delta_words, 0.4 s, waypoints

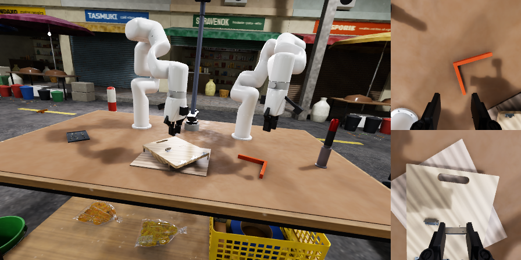R -75 264 783, -4 100 8, 61 -3 79, 31. L 332 201 735, 0 100 0, -70 0 -71, 46. Camera 391, 2 32 95, 100 -7 0

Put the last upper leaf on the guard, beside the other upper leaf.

R right 36 up 6 away 2 tipaway 2 cw 8 tipleft 1 close 11
